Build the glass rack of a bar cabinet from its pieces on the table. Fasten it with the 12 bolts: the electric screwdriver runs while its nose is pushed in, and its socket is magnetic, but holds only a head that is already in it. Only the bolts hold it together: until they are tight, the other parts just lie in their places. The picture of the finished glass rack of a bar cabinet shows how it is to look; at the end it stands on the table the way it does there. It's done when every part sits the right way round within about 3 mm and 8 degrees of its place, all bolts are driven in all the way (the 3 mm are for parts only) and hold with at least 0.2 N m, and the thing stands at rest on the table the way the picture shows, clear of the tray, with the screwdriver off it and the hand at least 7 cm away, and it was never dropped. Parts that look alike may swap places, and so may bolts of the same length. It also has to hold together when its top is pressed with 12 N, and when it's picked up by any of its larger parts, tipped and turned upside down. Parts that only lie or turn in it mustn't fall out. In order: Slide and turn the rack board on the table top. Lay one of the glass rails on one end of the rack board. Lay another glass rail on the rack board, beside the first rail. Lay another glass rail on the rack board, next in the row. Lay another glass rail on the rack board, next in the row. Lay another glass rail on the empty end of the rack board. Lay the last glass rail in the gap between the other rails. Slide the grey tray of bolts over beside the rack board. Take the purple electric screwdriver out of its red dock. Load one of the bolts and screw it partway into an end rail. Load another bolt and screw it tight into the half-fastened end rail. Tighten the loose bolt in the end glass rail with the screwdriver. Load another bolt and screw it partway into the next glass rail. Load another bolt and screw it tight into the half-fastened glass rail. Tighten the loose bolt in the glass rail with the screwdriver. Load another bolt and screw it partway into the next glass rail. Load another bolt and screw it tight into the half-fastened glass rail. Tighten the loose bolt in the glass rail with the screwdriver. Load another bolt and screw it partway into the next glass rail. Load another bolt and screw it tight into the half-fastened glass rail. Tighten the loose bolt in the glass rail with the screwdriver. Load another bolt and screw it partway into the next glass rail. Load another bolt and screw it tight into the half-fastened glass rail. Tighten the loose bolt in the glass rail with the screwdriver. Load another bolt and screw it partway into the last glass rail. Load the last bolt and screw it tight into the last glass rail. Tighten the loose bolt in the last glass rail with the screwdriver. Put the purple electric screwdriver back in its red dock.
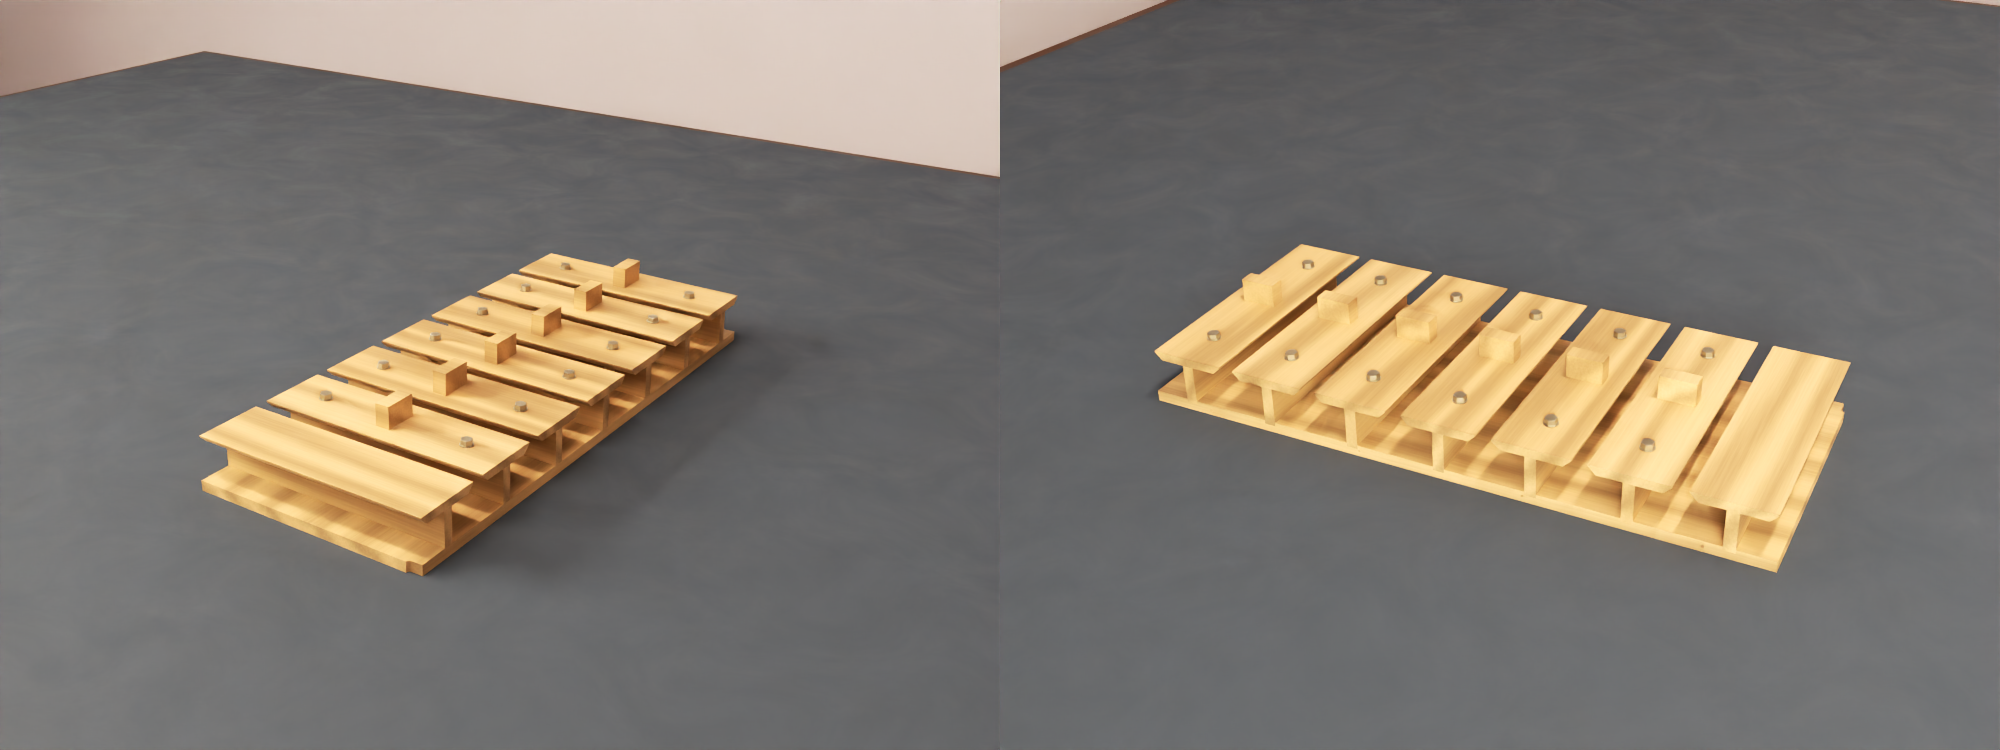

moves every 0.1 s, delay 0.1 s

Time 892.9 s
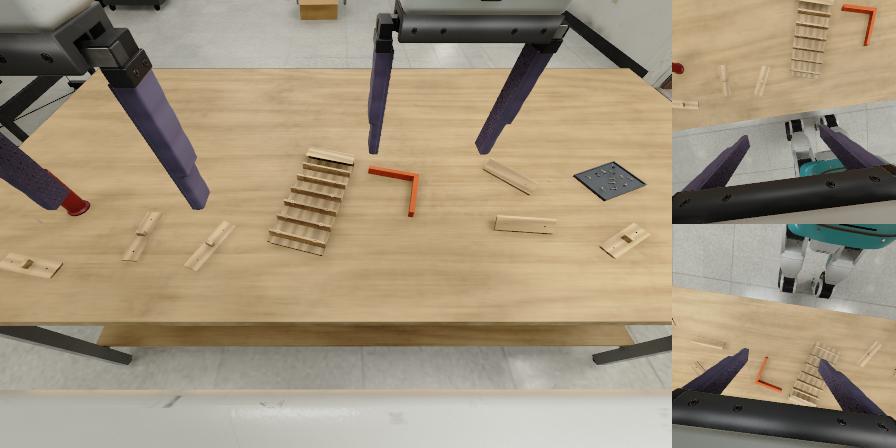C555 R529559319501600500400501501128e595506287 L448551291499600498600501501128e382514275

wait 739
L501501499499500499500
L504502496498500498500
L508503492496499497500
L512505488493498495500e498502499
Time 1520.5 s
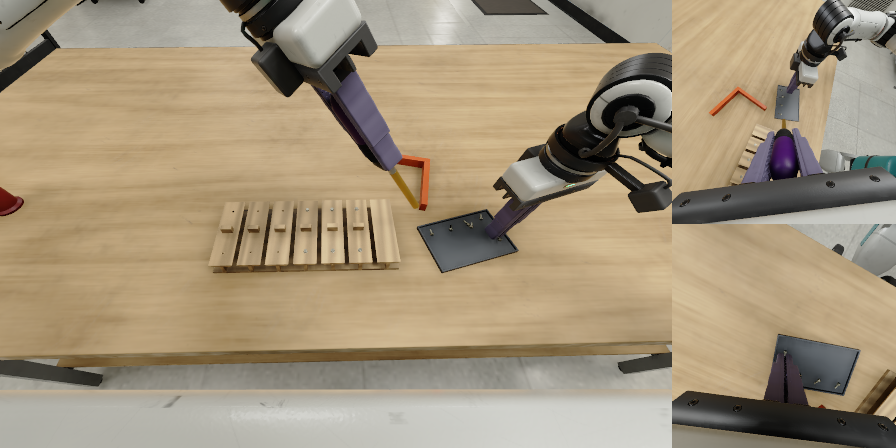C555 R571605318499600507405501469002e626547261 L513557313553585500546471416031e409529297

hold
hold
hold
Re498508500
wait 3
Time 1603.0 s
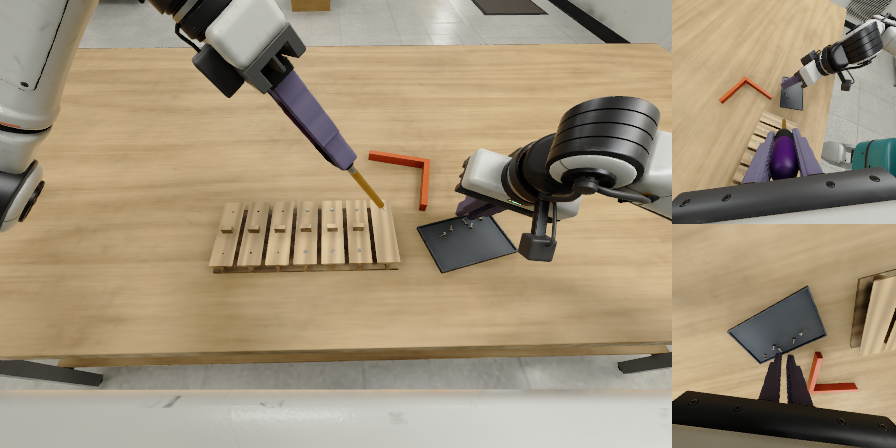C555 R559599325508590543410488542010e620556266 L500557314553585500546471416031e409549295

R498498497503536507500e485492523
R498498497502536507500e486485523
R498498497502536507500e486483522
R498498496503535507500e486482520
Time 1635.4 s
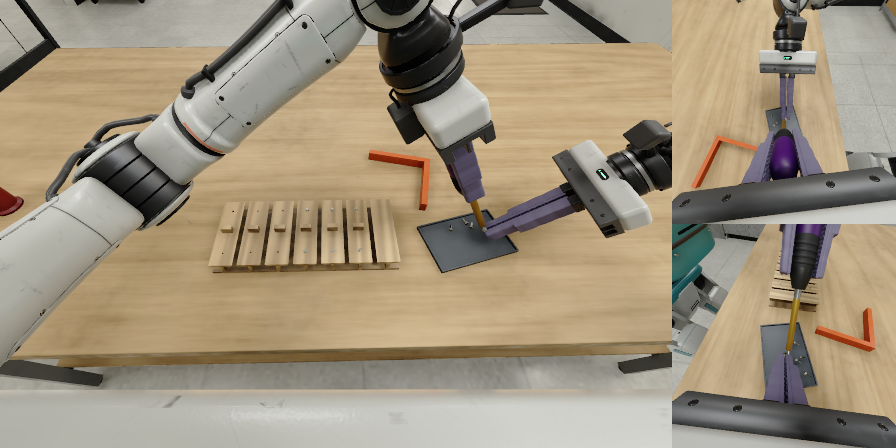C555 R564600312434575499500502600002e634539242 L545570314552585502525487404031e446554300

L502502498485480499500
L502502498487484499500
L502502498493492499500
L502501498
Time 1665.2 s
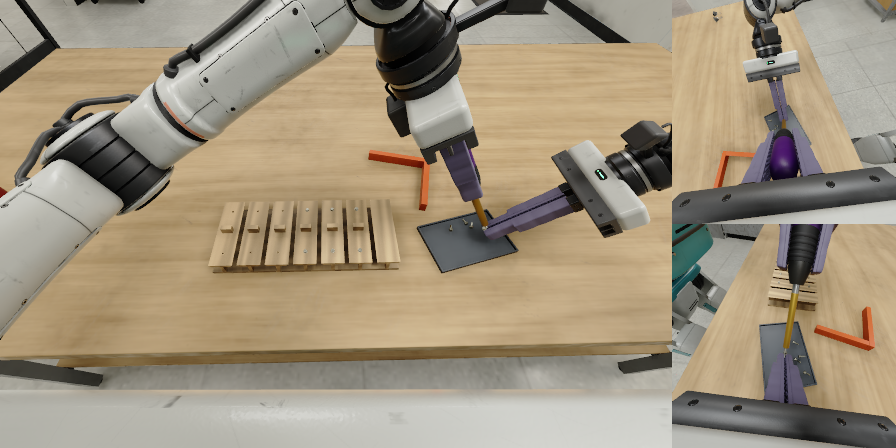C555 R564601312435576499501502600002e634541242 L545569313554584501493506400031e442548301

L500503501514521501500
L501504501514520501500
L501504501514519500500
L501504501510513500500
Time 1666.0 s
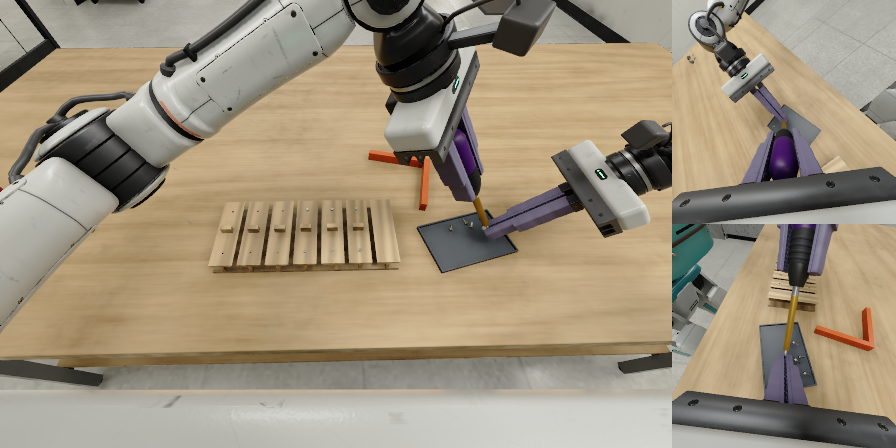C555 R564600312434575499501502600002e634541242 L545570313556583502463527411031e441548301

L500503500486479502500
L500503499486479502500
R497497501 L501503498485479501500
L501503498485479500500
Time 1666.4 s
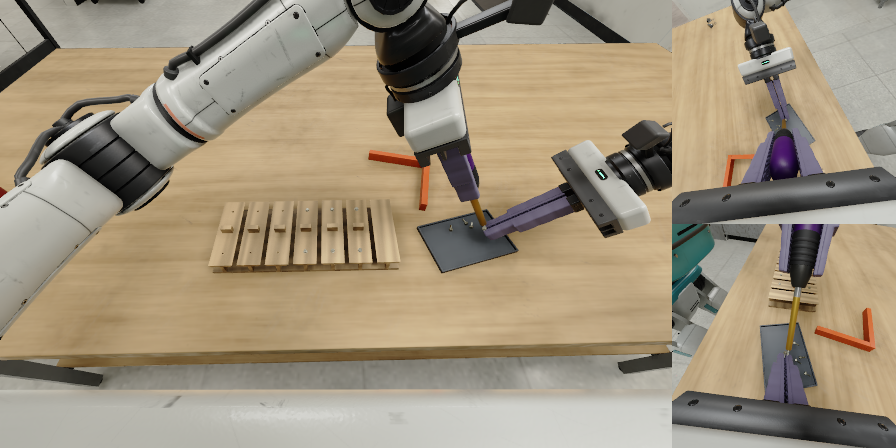C555 R564600312434575499500502600002e634541242 L545570314554584502498504400031e442549301

L501502498485480500500
L502501498485480500500
L502502498485480499500
L502502498485480499500
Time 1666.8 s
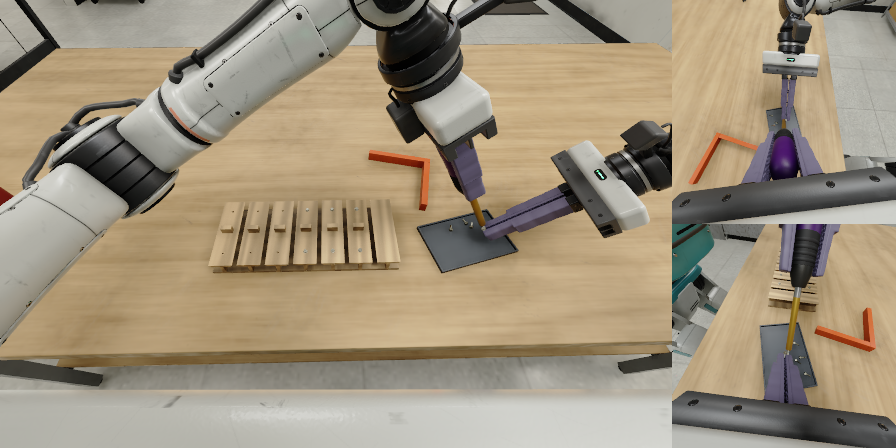C555 R563600312434575499500502600002e634541242 L545570314553585502525487404031e443549301

L502502498485481499500
L502501498490487500500
hold
hold
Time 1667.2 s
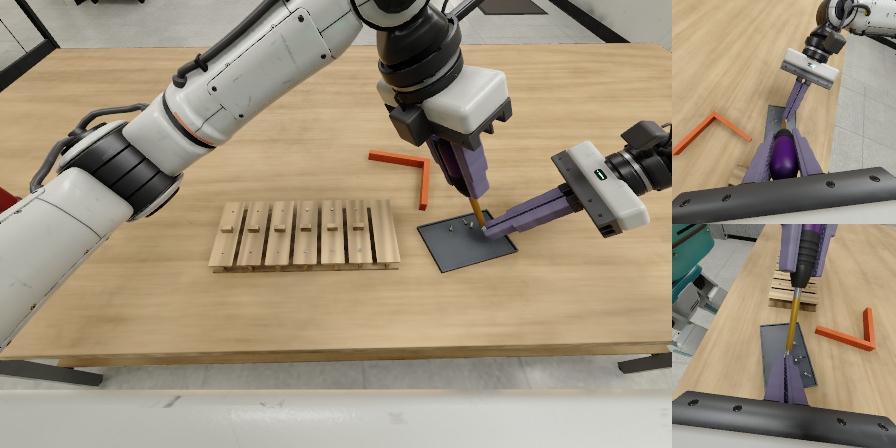C555 R563600312434575499500502600002e634541242 L545570314553585501546472416031e444551301

hold
Le512520494
hold
hold
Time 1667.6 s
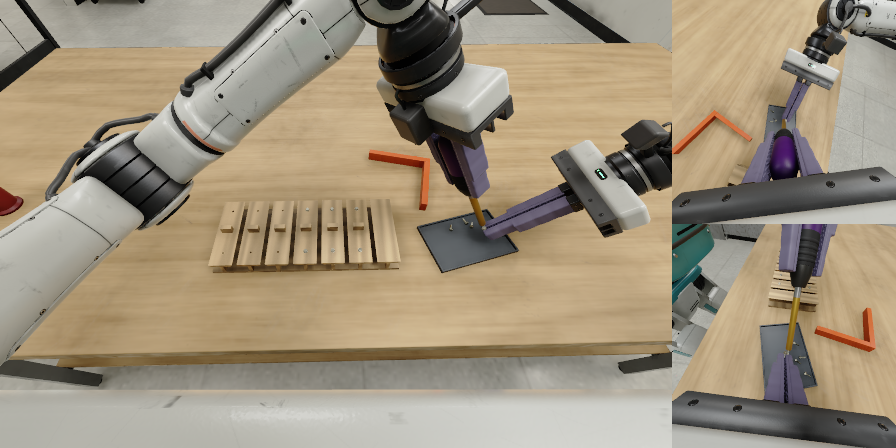C555 R563600312434575498500502600002e634541242 L545570314553585501546472416031e447555299

hold
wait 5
L500500498
L498497498
L495491498
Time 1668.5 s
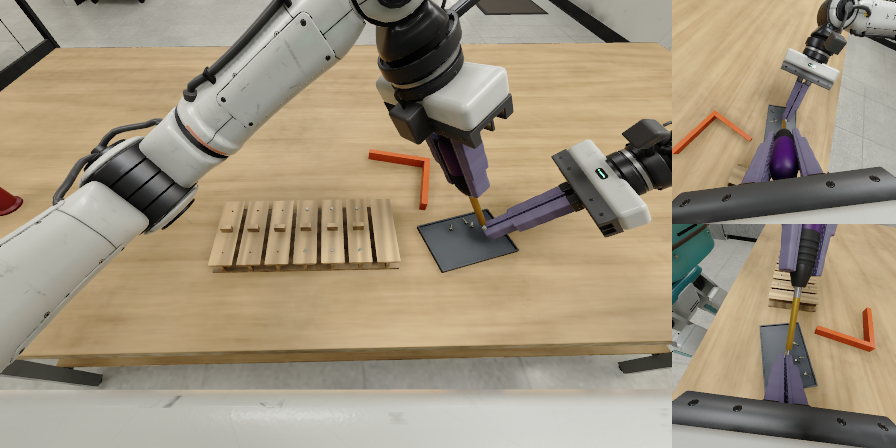C555 R563600312434575499500502600002e634541242 L545569314553585501546472416031e447555299

R499498501 L493486499
L492485500
L494489501
L497494501
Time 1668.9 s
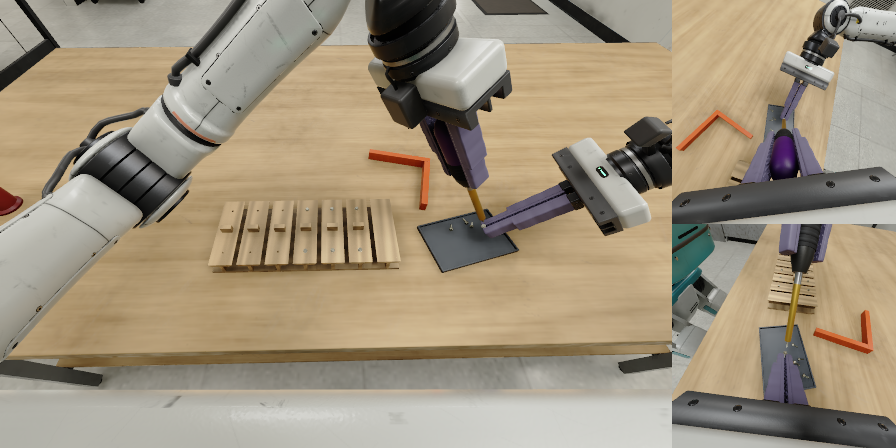C555 R563599312433574499500502600002e634541242 L542564314553585500545471416031e446553300

L499497500
hold
hold
hold
hold
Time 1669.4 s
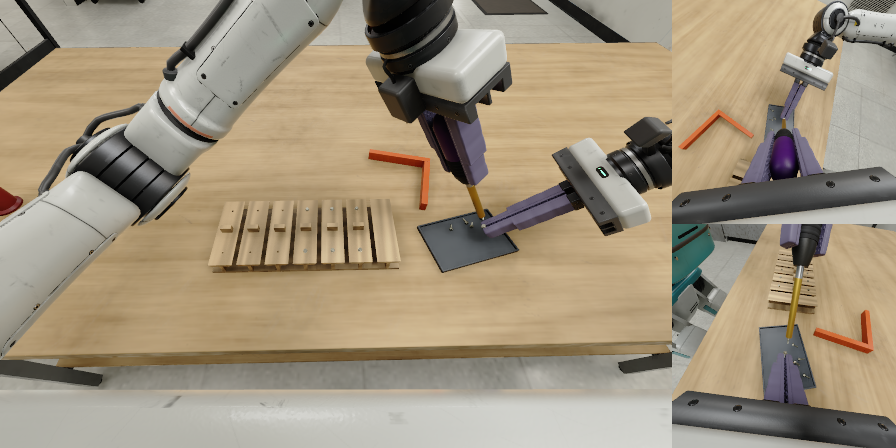C555 R563599312433574499500502600002e634541242 L541563314553585500545471416031e445552300

hold
hold
hold
hold
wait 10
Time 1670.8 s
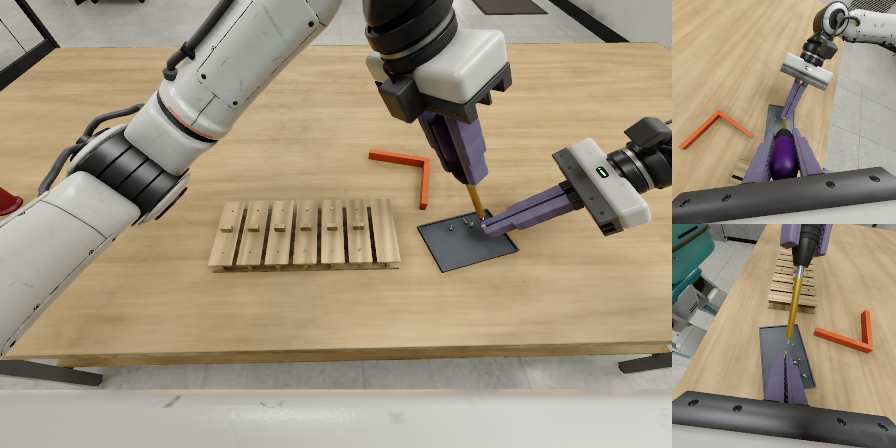C555 R563599312433574499500502600002e634541242 L541563314553585500545471416031e445552300

hold
hold
hold
hold
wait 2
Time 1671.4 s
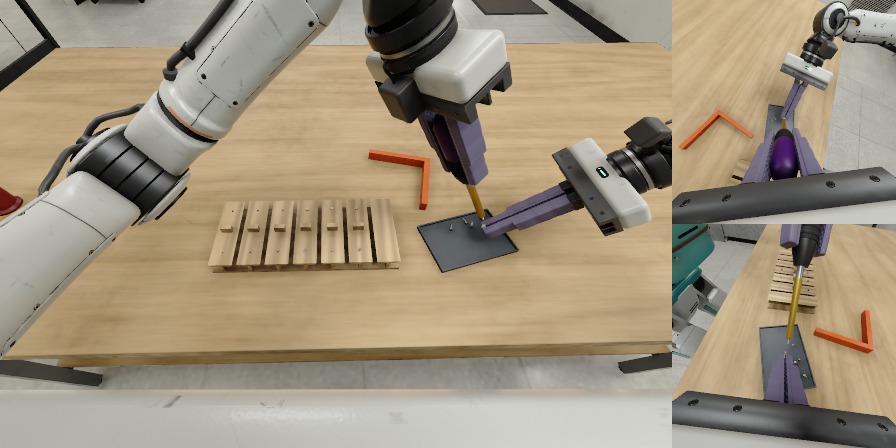C555 R563599312433574499500502600002e634541242 L541563314553585500545471416031e445552300

hold
L500501500
L502503500
L504506499
L506510499
L506511499
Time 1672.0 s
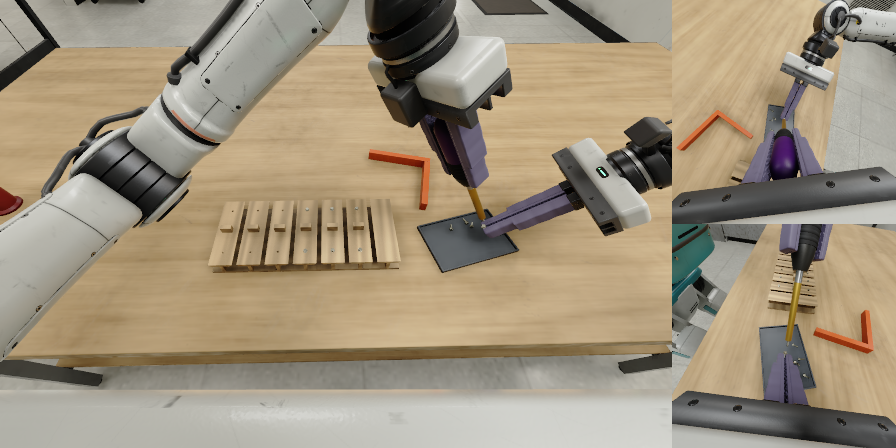C555 R563599312433574499500502600002e634541242 L542565313553585500545471416031e446553300

L506510499
L505507499
L504506500
R497496500 L502505500503505500500
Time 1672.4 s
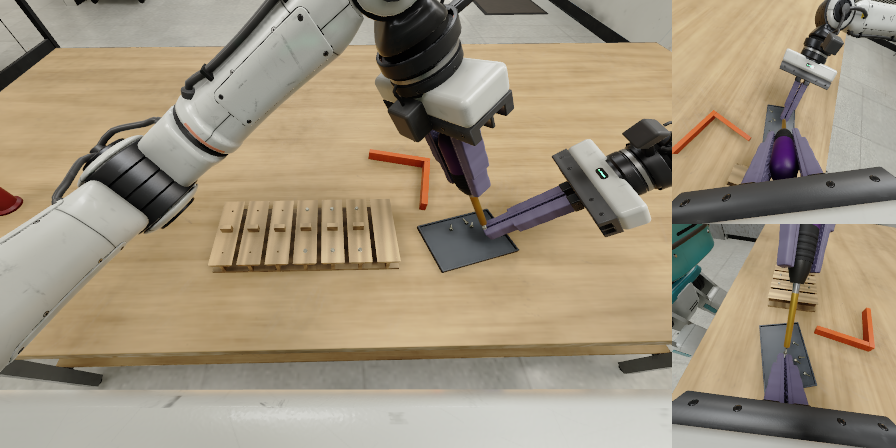C555 R564600312434575499501502600002e634541242 L545569313553585500545471416031e447555299

R497495500 L501504500509513500500
L501504500513518500500
L501504500514520501500
L501504500514521501500
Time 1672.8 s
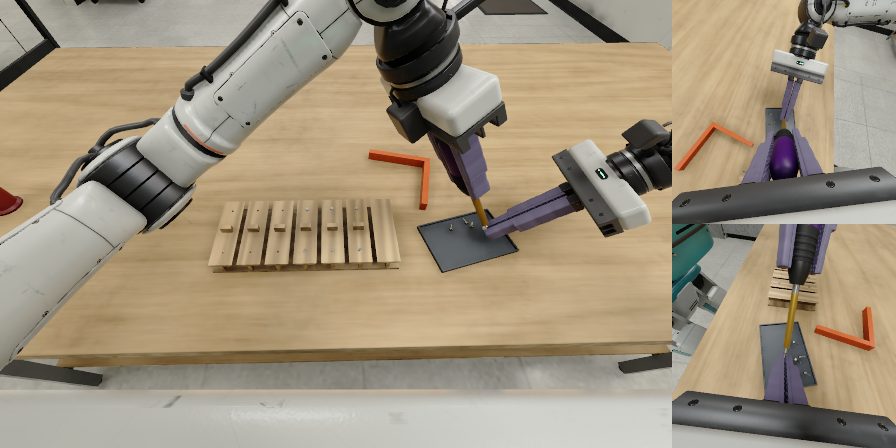C555 R564600312435576499501502600002e634541242 L545569313554584500530481407031e446554300

L500504500514521501500
L500504501515520501500
L501504501515520501500
L501504500515520501500
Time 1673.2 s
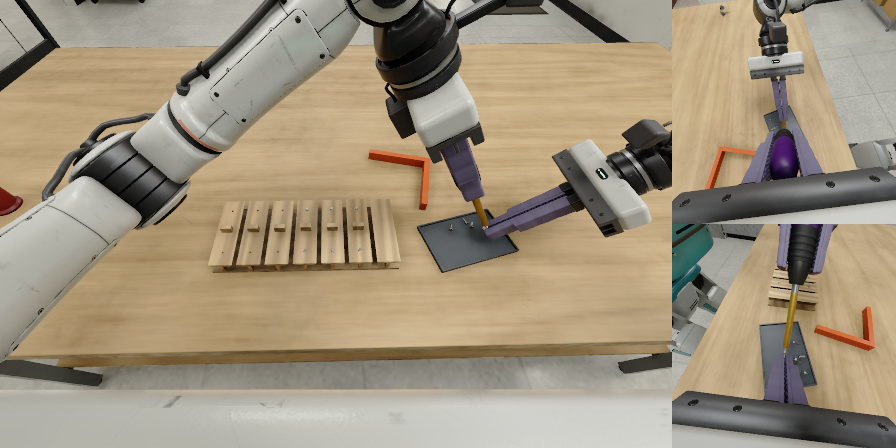C555 R564600312435576499501502600002e634541242 L545569313554584501500501400031e445553300

L500504500515521501500
L500504500515521501500
L501504501514520501500
L501504501511516501500
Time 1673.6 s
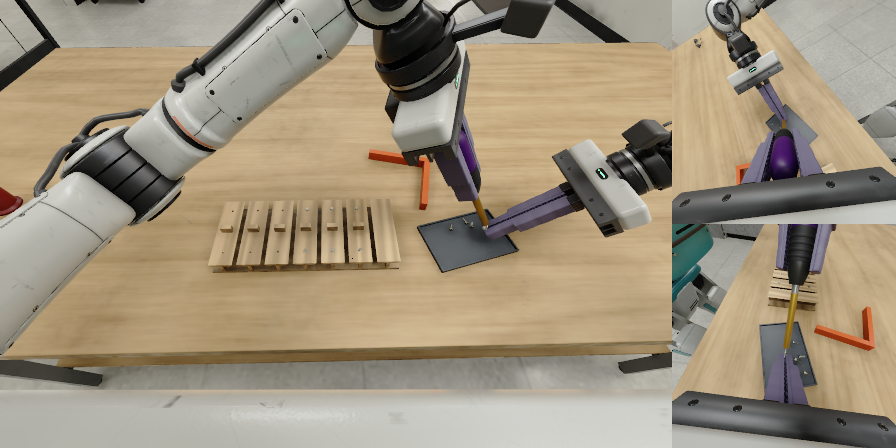C555 R564600312435576499501502600002e634541242 L545569313555583502469523408031e443552300

L501504500
L501504500499497501500
L501504500492487501500
L501504500488481501500
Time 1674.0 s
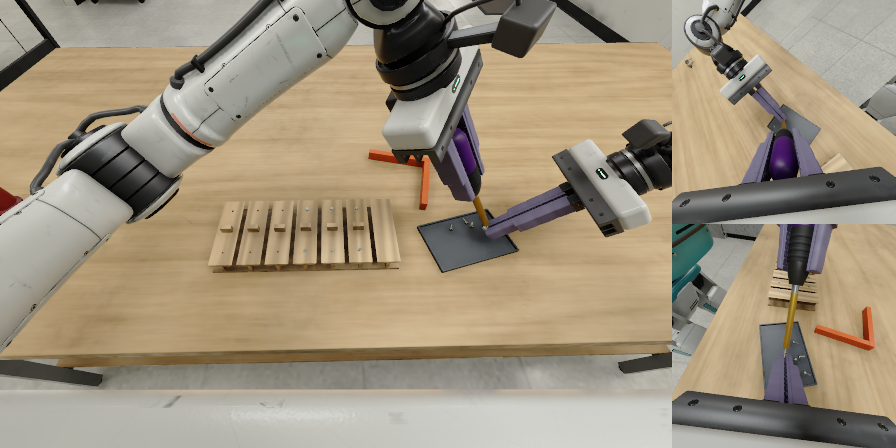C555 R564600312435576499501502600002e634541242 L545569313555583502459529414031e443551301

L501504501487479501500
L501504501486479501500
L501504500486479501500
L501504500486478501500
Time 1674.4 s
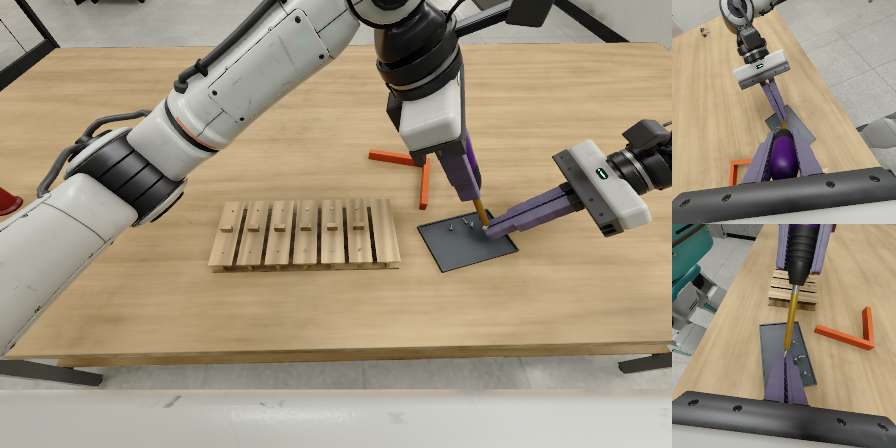C555 R564600312435576499501502600002e634541242 L545569313555584501486511402031e444553300

L501504500486478501500
L501504500487479501500
L501504500487479501500
L501504500486479501500
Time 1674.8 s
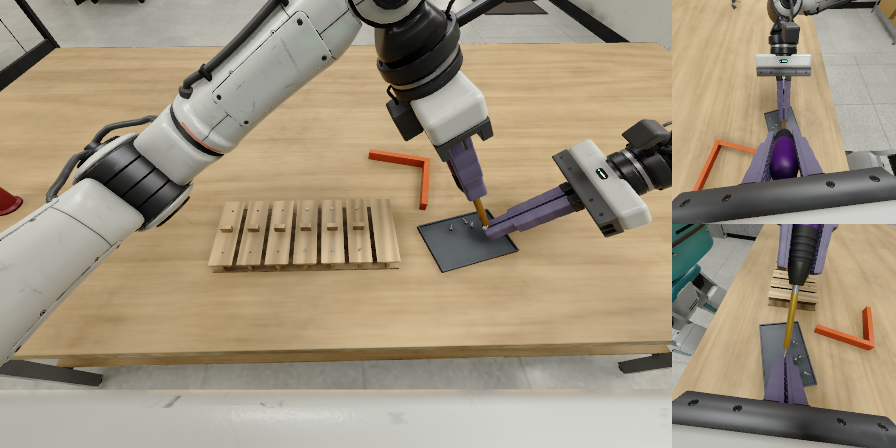C555 R564600312435576499501502600002e634541242 L545569313554584501517490402031e446554300

L501504500486479501500
L501504500489483501500
hold
hold
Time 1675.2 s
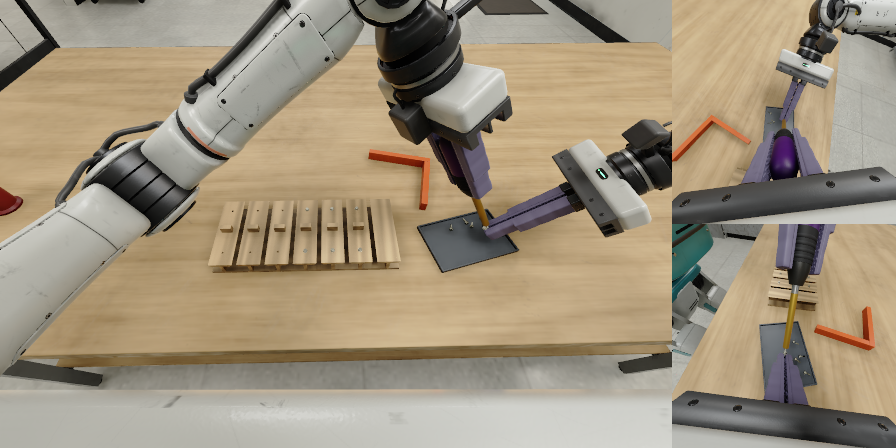C555 R564600312435576499501502600002e634541242 L545569313554584499543472414031e447555299

L501504501500499501500
hold
hold
L500504500e509509496
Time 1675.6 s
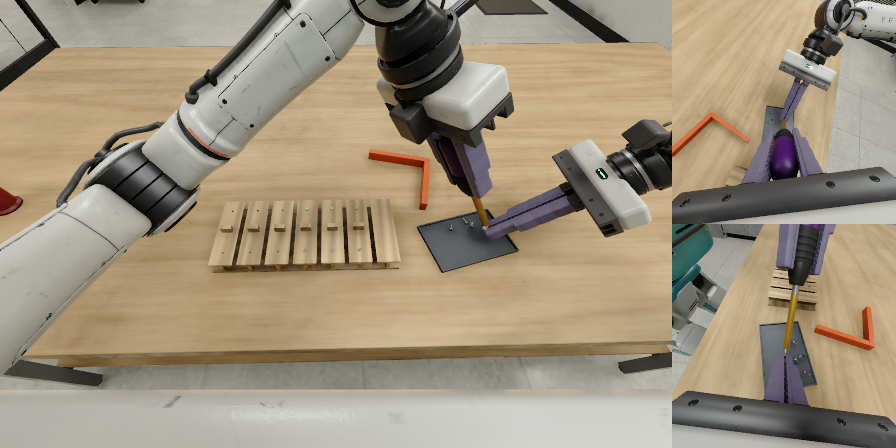C555 R564600312435576499501502600002e634541242 L545569313554584499545470416031e447556299

hold
hold
hold
hold
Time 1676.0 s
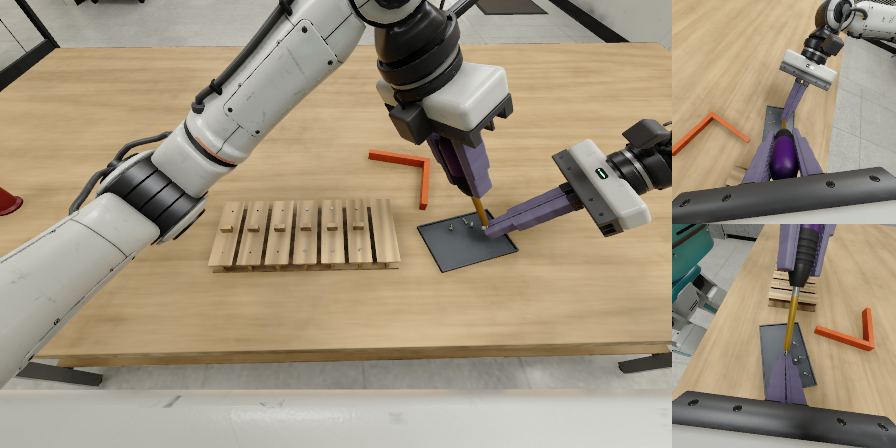C555 R563600312434575499500502600001e634541242 L545569313554584500545471416031e449558298

hold
R497497501
hold
L501501498
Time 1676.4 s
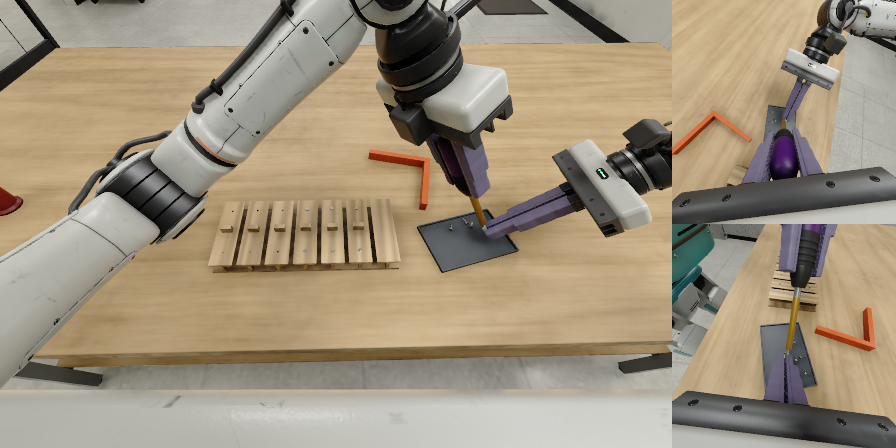C555 R564600312434575499500502600002e634541242 L545570314553585501546472416031e449558298

L500498498
L498494498
L494488499
R500498501 L492485500
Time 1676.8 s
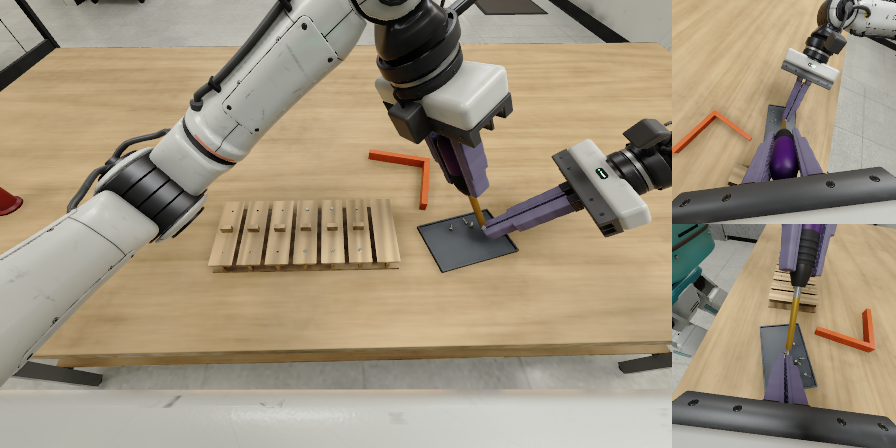C555 R563599312433575499500502600002e634541242 L544569314553585501546472416031e449557298

R500500500 L492487501
L495491501
hold
L499498500
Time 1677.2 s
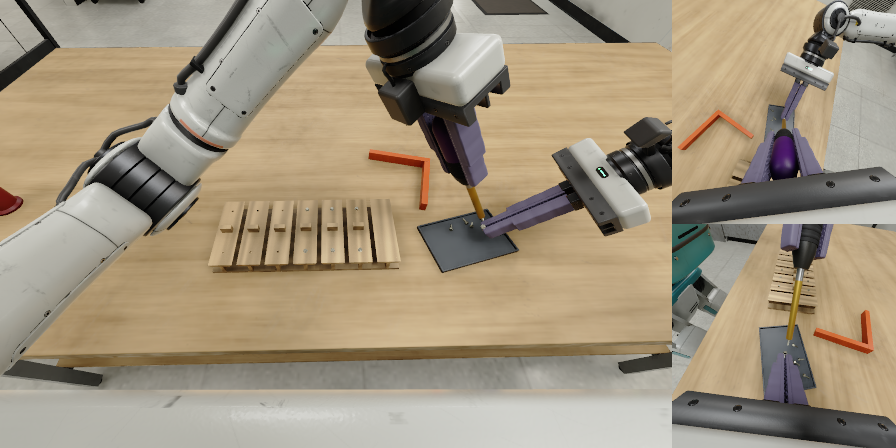C555 R563599312433574499500502600002e634541242 L541564314553585500545471416031e448555299

hold
hold
hold
hold
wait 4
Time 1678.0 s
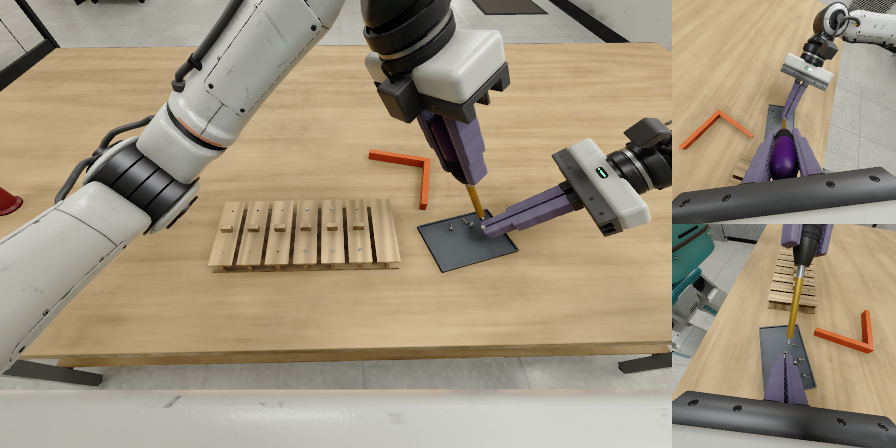C555 R563599312433574499500502600002e634541242 L541564314553585500545471416031e447555299

hold
hold
hold
hold
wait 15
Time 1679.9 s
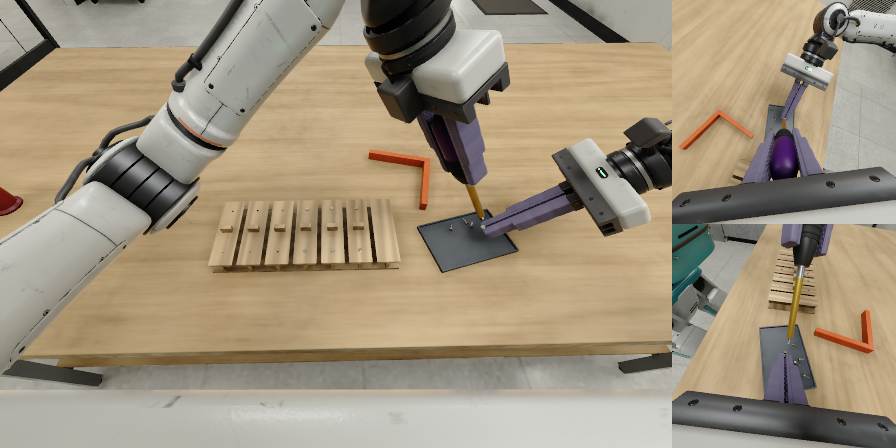C555 R563599312433574499500502600002e634541242 L541564314553585500545471416031e447555299

hold
hold
hold
hold
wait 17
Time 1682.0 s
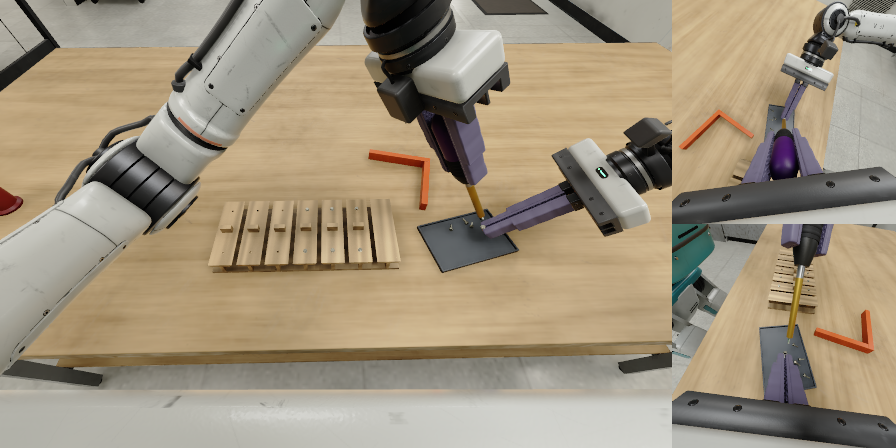C555 R563599312433574499500502600002e634541242 L541564314553585500545471416031e447555299

hold
hold
hold
hold
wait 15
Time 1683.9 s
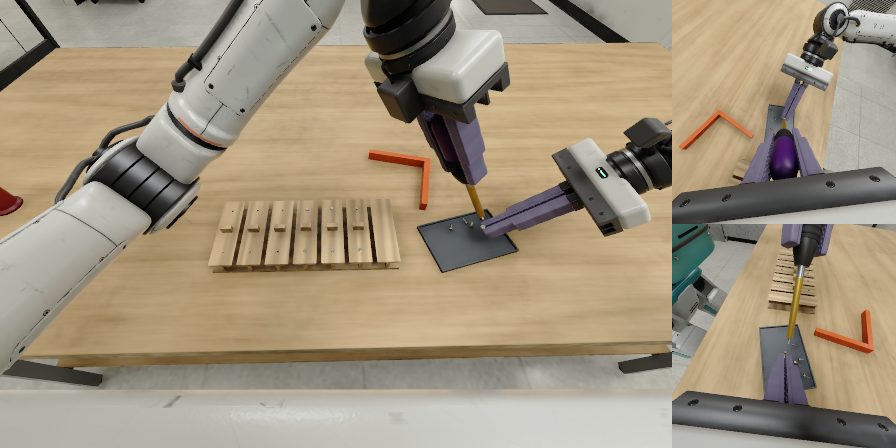C555 R563599312433574499500502600002e634541242 L541564314553585500545471416031e447555299

hold
hold
hold
hold
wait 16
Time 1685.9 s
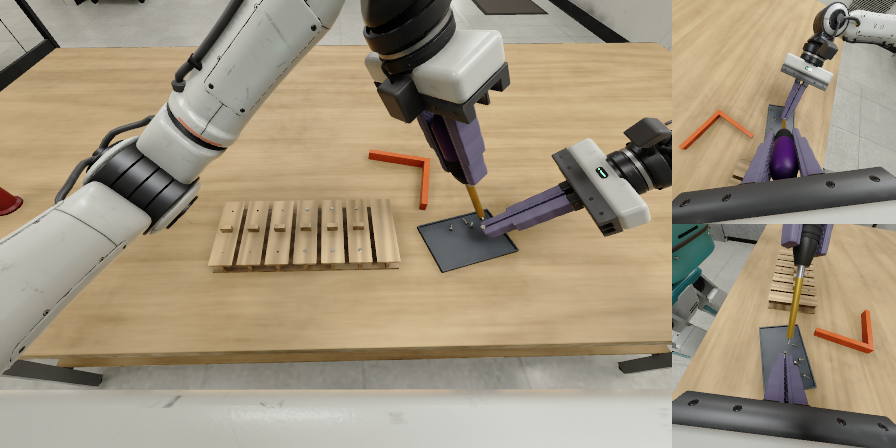C555 R563599312433574499500502600002e634541242 L541564314553585500545471416031e447555299

hold
hold
hold
hold
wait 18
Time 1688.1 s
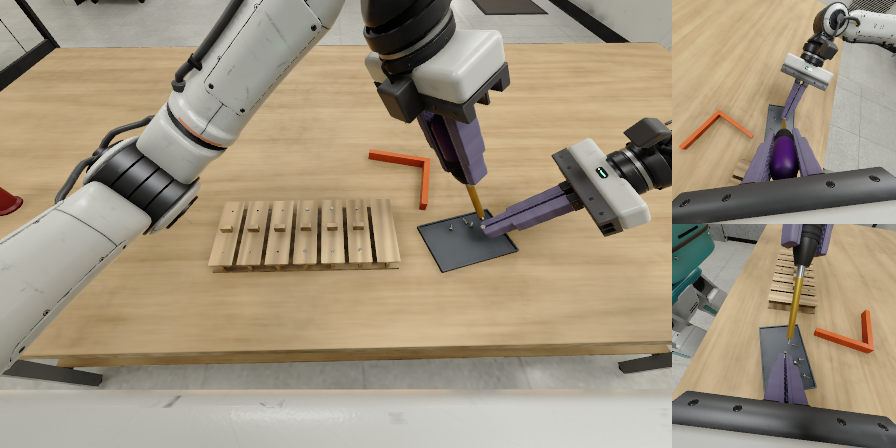C555 R563599312433574499500502600002e634541242 L541564314553585500545471416031e447555299

hold
hold
hold
hold
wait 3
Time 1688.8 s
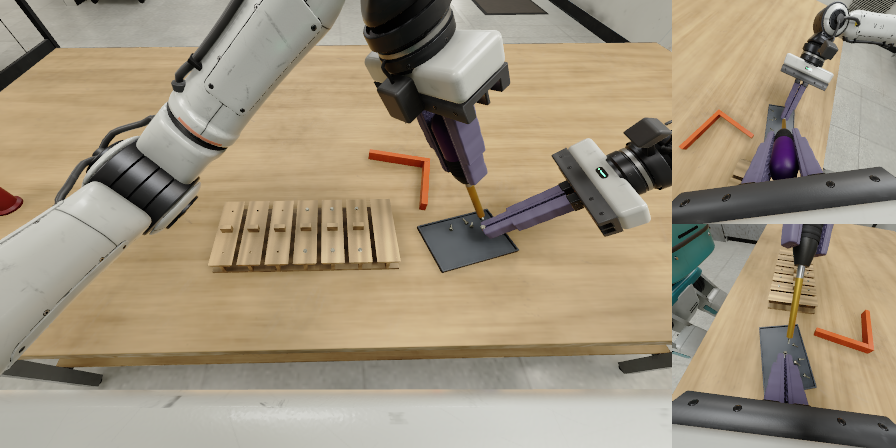C555 R563599312433574499500502600002e634541242 L541564314553585500545471416031e447555299

hold
hold
hold
hold
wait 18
